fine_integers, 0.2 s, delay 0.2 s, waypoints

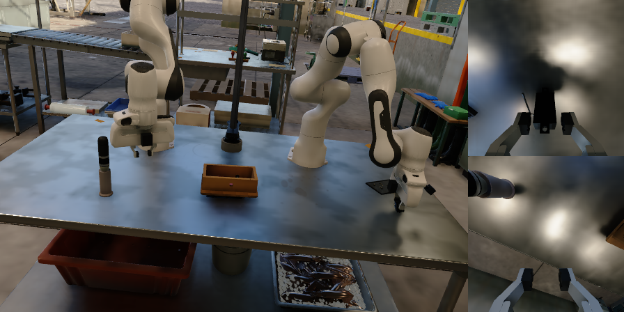R 559 -268 949, 0 0 -100, -51 86 0, 32. L 434 648 797, 0 0 -100, 100 -2 0, 38. Camera 1668 50 1460, -91 -2 -40, -6 99 9
55889,-26786,94861,8233,-30303,58,3180,43408,64821,79725,-22471,-21941,67,3769

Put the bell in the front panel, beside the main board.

55869,-26818,94860,8041,-30342,-76,3180,43391,64863,79729,-22442,-21954,59,0
